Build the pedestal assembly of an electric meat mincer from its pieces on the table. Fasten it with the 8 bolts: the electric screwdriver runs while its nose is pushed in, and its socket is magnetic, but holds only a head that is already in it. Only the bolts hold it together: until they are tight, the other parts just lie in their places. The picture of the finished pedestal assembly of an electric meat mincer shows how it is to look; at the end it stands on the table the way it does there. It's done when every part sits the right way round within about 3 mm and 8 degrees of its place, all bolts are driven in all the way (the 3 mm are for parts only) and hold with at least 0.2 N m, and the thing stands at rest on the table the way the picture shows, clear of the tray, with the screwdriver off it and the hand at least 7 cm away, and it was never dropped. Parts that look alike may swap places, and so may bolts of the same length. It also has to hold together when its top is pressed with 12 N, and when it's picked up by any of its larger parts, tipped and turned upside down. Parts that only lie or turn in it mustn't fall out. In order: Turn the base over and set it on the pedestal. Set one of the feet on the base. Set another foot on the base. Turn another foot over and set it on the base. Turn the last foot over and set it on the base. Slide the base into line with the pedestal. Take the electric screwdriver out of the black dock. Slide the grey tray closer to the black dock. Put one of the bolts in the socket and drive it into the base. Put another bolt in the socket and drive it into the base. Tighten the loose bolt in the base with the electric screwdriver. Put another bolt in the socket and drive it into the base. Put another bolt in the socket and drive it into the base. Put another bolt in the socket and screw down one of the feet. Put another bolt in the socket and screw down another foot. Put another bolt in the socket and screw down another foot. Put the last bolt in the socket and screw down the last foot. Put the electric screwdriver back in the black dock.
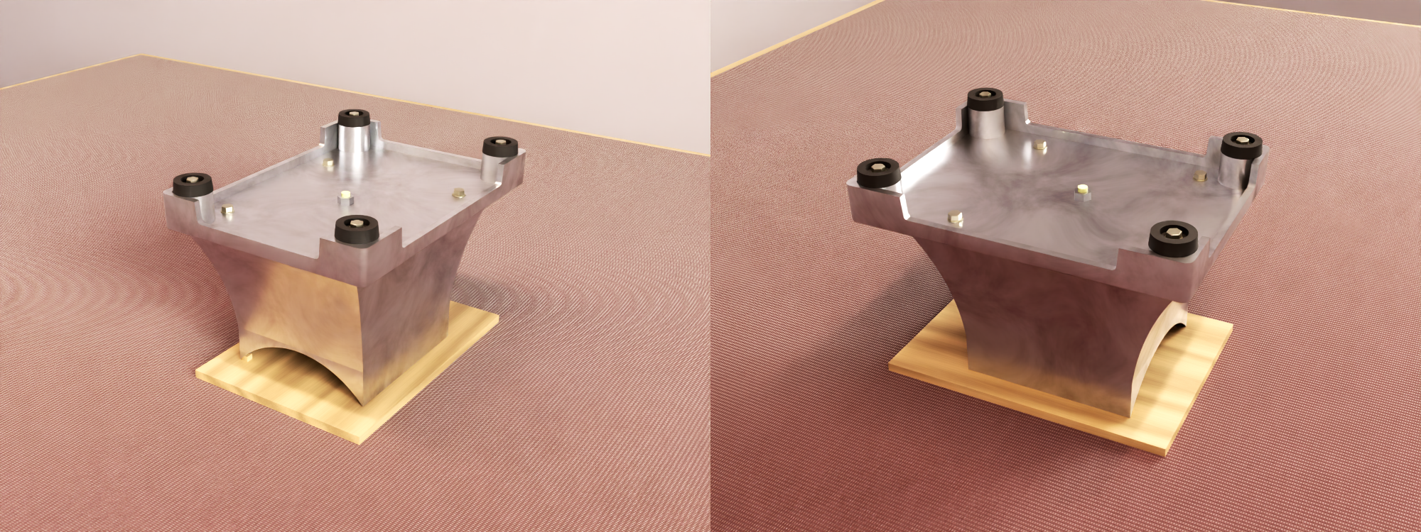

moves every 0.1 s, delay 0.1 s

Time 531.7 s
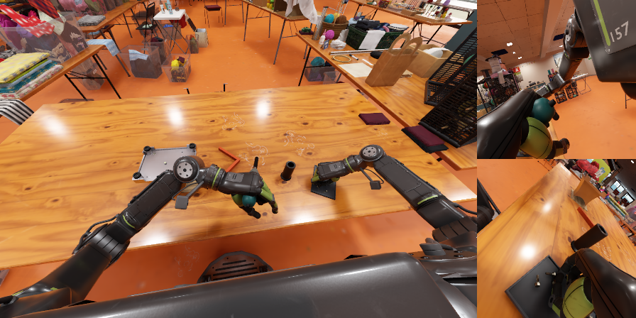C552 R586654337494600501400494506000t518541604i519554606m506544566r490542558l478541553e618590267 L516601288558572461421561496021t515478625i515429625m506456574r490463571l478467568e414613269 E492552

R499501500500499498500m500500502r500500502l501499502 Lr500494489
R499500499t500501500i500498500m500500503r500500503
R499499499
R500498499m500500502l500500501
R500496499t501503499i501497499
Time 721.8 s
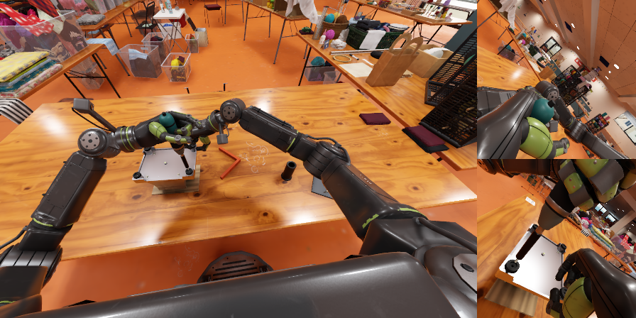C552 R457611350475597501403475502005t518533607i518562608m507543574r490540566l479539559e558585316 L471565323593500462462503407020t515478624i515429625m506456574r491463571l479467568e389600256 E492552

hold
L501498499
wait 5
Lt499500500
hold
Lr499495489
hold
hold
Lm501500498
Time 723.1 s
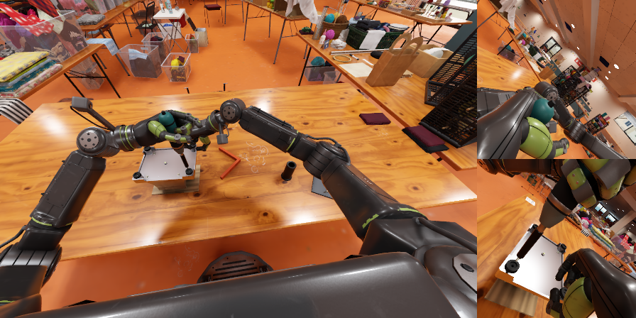C552 R457611350475597501403475502005t518533607i518562608m507543574r490540566l479539559e558585316 L471565323593500463463503407020t514478624i515429625m506456574r490463571l478467568e388600256 E492552

hold
Lt501500500
hold
hold
Lm500500499l499493484
Lm499500499
hold
Lt500499500l500492484
hold
hold
hold
Lm500500498
Ll500492484
hold
Lr500494489
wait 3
L501502499
L501505499
L502507499
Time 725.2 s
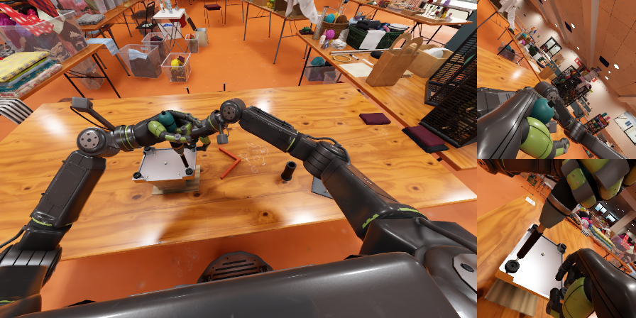C552 R457611350475597501403475502005t518533607i518562608m507543574r490540566l479539559e558585316 L471565323593500463463503407020t515478624i515429625m506456574r491463571l478467568e389600256 E492552

L503506499
L502504500t499500500m501500498
L501502500r499495489
L500501499
L500500498
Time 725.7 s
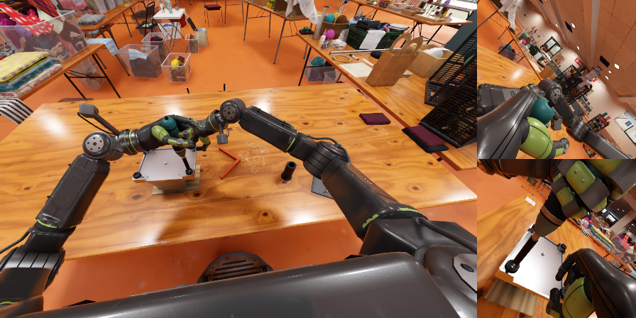C552 R457611350475597501403475502005t518533607i518562608m507543574r490540566l479539559e558585316 L471569324593500462463503407020t515478624i515429625m507456574r491463571l478467568e389602255 E492552

L501501498
L502501499m500500499
L502500499m499500499
hold
Lt501500500
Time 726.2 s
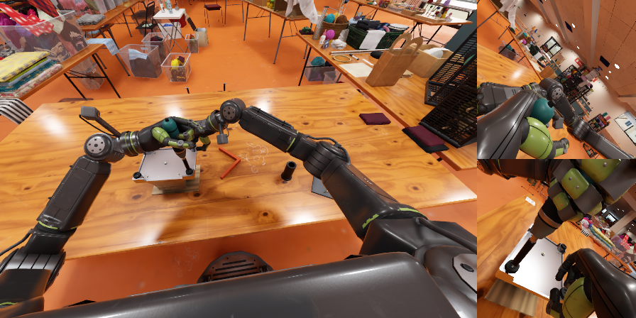C552 R457611350475597501403475502005t518533607i518562608m507543574r490540566l479539559e558585316 L471570324593500462463503407020t514478624i515429625m506456575r490463571l478467568e390602255 E492552

hold
Lm500500498
Lt500499500
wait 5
Lr500495489
L502499498
L502500497
hold
L501500499
L501501499
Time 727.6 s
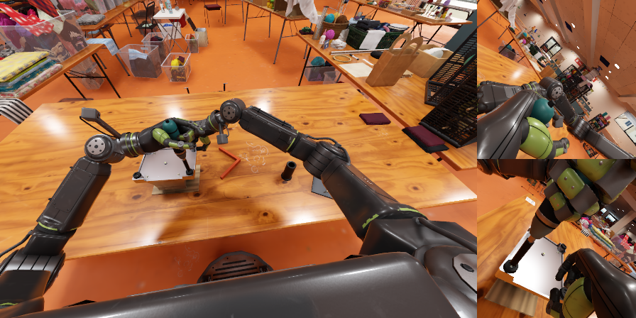C552 R457611350475597501403475502005t518533607i518562608m507543574r490540566l479539559e558585316 L471570323593500462463503407020t515477624i515429625m506456574r491463571l478467568e390602254 E492552

L501502499
hold
L501500500
L501500501
L502500501
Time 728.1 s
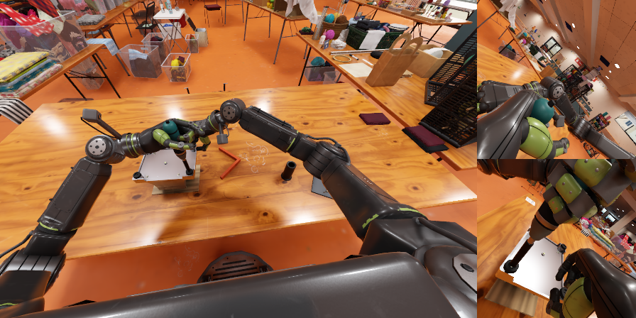C552 R457611350475597501403475502005t518533607i518562608m507543574r490540566l479539559e558585316 L471571323593500463463503407020t515477624i515429625m506456574r491463571l478467568e390603254 E492552

L503500500m501500499
L503500498t500500499
L503500496
L501500496
L500500496t500501500
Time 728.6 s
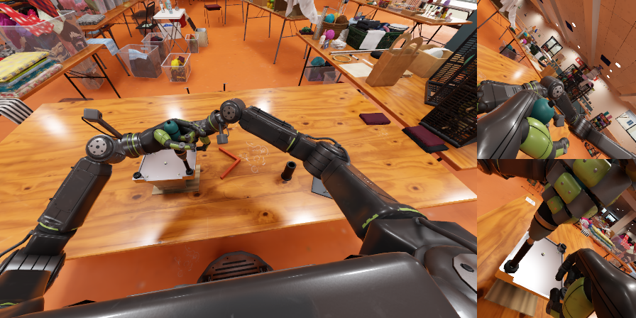C552 R457611350475597501403475502005t518533607i518562608m507543574r490540566l479539559e558585316 L472572323593501463463503407020t515477624i515429625m507456575r491463571l478467568e390602254 E492552

L499500497
L498500498t500501501m499500498
L498499500t500500501r499495489
L499500502
L500500503
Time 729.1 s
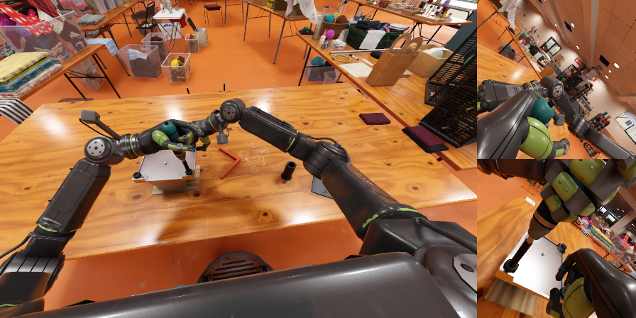C552 R457611350475597501403475502005t518533607i518562608m507543574r490540566l479539559e557585316 L471572323593500462462503407021t515479624i515429625m506456574r491463571l479467568e389603253 E492552

L502499502
L503499501t500499500
L504499499
L504499498
L503499497
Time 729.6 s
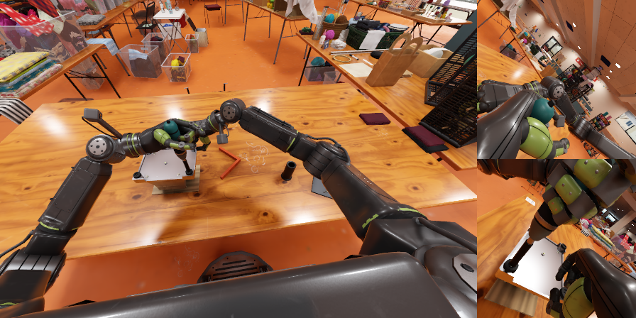C552 R457611350475597501403475502005t518533607i518562608m507543574r490540566l479539559e558585316 L472572323593500463463502407020t515478625i515429625m506456574r490463571l478467568e390602254 E492552

L502499497
L500499497m500499499
L500499498t500499500
L501499500
hold
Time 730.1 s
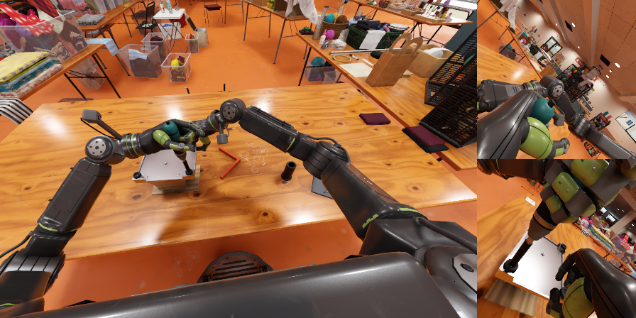C552 R457611350475597501403475502005t518533607i518562608m507543574r490540566l479539559e558585316 L471572323593501462462503407020t515478625i515429625m506456575r490463571l478467568e390603254 E492552

L501500500m500500498
L501501499
L501502499
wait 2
L501502500
hold
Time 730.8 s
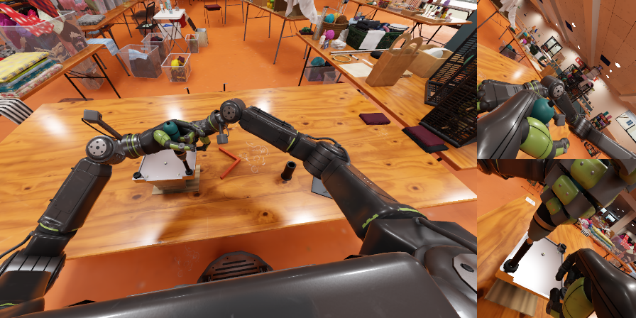C552 R457611350475597501403475502005t518533607i518562608m507543574r490540566l479539559e557585316 L471572323593501463463503407020t515478625i515429625m506456574r490463571l479467568e390603254 E492552

hold
L501502499
hold
L500502499
hold
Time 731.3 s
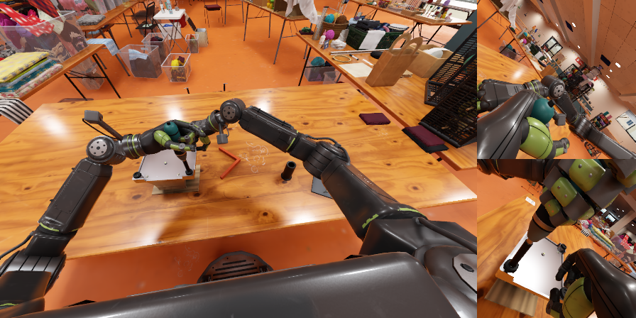C552 R457611350475597501403475502005t518533607i518562608m507543574r490540566l479539559e557585316 L471572323593501463463503407020t515478625i515429625m506456574r490463571l479467568e390603254 E492552

L500503500
Lt499500499l500492484
hold
L500503499m500500498
hold
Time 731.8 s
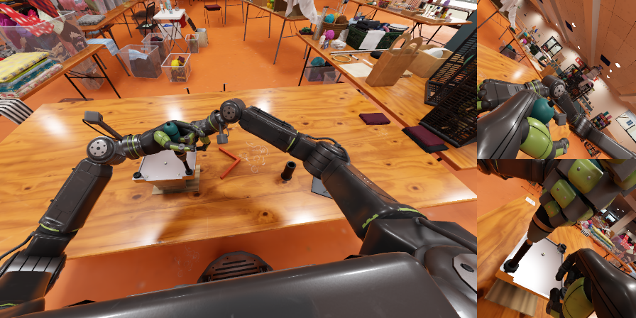C552 R457611350475597501403475502005t518533607i518562608m507543574r490540566l479539559e557585316 L471573323593501463463503407020t515477624i515429625m506456574r490463571l479467568e390603254 E492552

L501503499
L501503499t500500501
Lt501500501r500494489
L500503500
L500504500t501499500
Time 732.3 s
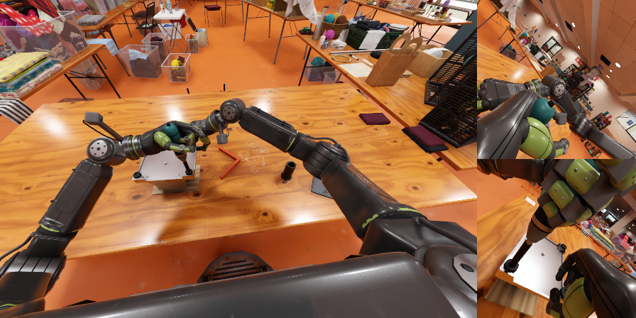C552 R457611350475597501403475502005t518533607i518562608m507543574r490540566l479539559e557585316 L471573323593501463463503407020t514478624i515429625m506456574r491463571l479467568e390603254 E492552

hold
Lr499495489
L501504499
Lm500501499l499493484
hold
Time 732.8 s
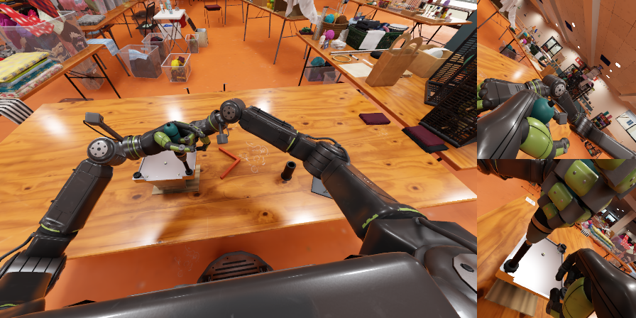C552 R457611350475597501403475502005t518533607i518562608m507543574r490540566l479539559e557585316 L471573323593501463463503407020t515478624i515429625m506456574r491463571l479467568e390603254 E492552

L500504500
hold
L500504500m500500499
hold
L500505500t499500500l500492484
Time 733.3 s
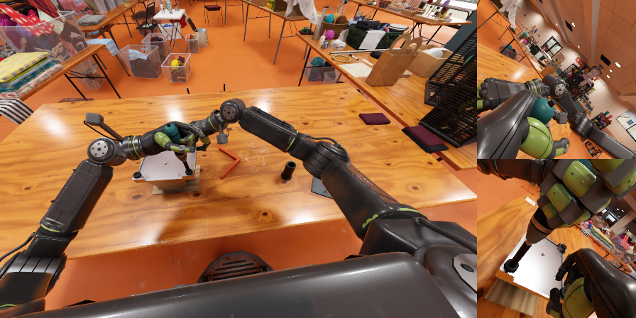C552 R457611350475597501403475502005t518533607i518562608m507543574r490540566l479539559e557585316 L471574323593501463463503407020t515478624i515429625m506457574r491463571l479467568e390603254 E492552

hold
hold
Lm500499498
hold
hold
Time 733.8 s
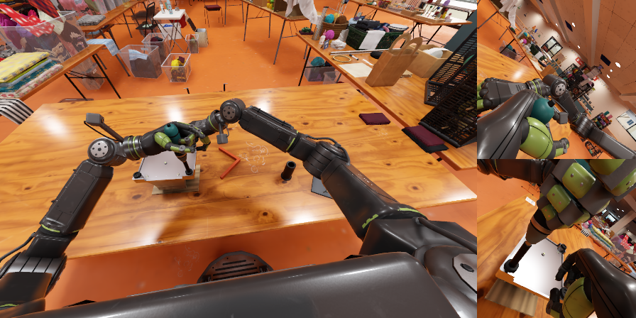C552 R457611350475597501403475502005t518533607i518562608m507543574r490540566l479539559e557585317 L471574323593501463463503407020t515478624i515429625m506457574r491463571l479466568e390603254 E492552

Lm500500499
Ll499493484
Lr499495489
hold
hold
